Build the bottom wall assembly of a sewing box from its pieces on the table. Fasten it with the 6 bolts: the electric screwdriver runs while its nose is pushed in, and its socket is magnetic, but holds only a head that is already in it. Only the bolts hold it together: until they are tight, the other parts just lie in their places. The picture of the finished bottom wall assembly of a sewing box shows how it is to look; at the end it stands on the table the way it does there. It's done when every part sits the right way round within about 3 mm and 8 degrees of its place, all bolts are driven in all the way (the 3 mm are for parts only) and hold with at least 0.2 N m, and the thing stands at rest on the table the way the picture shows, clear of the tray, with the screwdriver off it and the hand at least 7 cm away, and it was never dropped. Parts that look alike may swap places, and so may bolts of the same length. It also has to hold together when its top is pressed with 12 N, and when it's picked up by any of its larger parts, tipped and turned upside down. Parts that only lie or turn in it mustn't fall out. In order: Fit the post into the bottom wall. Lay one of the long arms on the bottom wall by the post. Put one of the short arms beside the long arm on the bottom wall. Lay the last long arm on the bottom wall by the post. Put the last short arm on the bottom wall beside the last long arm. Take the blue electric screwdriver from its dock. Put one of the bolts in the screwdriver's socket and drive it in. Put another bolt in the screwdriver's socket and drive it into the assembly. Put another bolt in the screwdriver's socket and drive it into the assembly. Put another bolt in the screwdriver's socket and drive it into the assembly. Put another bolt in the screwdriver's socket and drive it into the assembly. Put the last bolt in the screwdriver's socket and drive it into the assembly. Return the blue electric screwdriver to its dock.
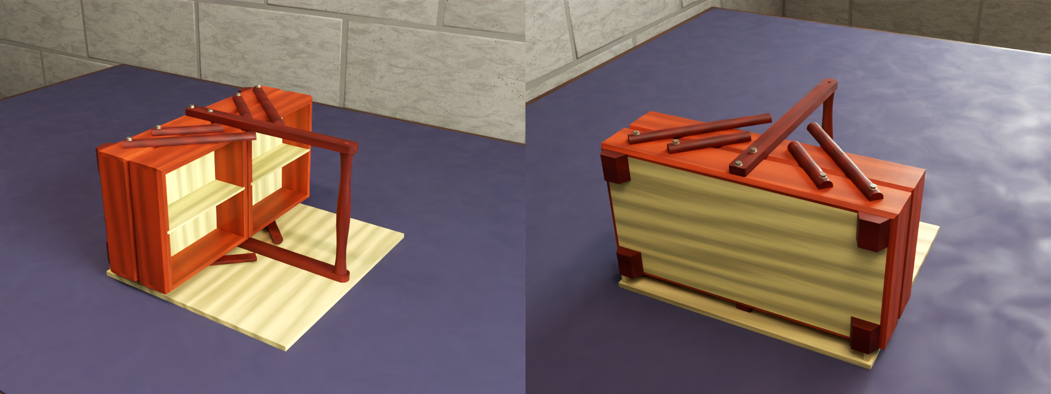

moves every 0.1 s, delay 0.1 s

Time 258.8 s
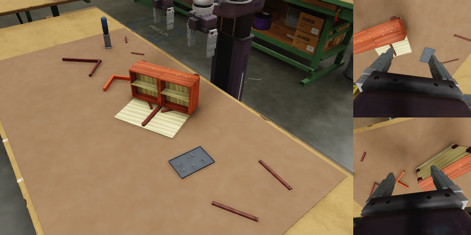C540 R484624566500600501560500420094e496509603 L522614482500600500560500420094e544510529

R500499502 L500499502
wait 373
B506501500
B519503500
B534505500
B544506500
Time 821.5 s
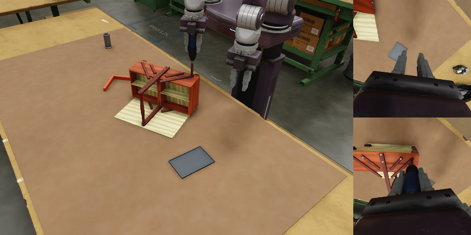C540 R516625506500600500597500475034e527513550 L552629445500600500586500448030e570511476

R500475502
R501475502
R501481501
hold
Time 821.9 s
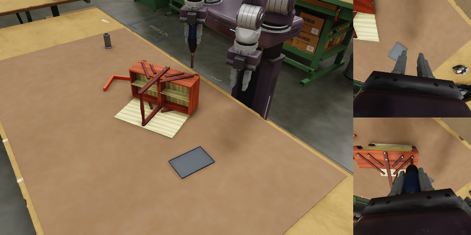C540 R516616507500600500597500475034e528510554 L552628445500600500586500448030e570511476

hold
hold
hold
B501498500
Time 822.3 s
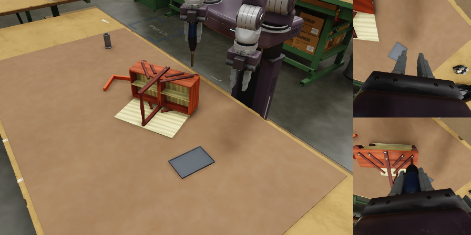C540 R515615506500600500597500475034e528509555 L552629445500600500586500448030e570511476

B505489500
B510477500
B515465500
B519455500
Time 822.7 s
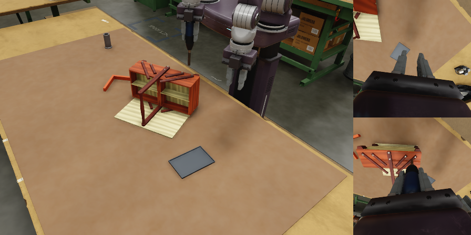C540 R511615509499600500597501476034e523509558 L547629448500600500586500448030e565511478

B522447501
B524444501
B525444501
B523446500
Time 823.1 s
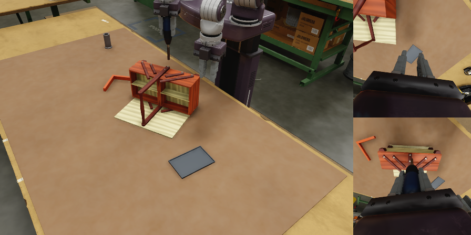C540 R488615523500600500597500476034e503509569 L524628462500600500586499449030e545511490

B520452500
B517461500
B512472500
B507484500
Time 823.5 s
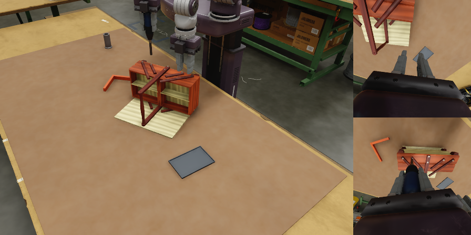C540 R468615534500600499597499476034e482509582 L505628473501600499586499449030e524511503

hold
R504498498
hold
hold
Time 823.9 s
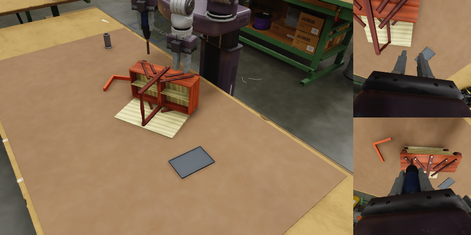C540 R468615533500600500597500476034e480509582 L505629472500600500586500449030e522511503

hold
hold
hold
hold
